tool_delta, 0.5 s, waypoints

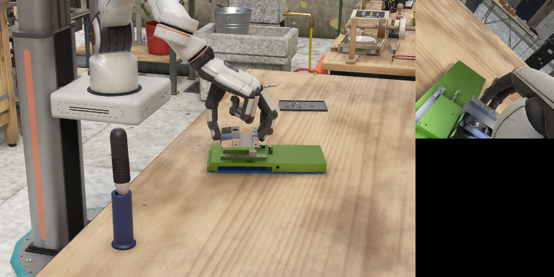R 75 547 1551, 4 100 1, 100 -4 -2, 85, tips 22 13 176, 34 119 178, 8 119 178, -14 61 79, -31 59 72. Base. Camera 1415, 0 34 94, 100 0 0

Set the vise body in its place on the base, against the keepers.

R552482510500500500486t501526498i499486499m499488498r500500500l501500500 B500500500
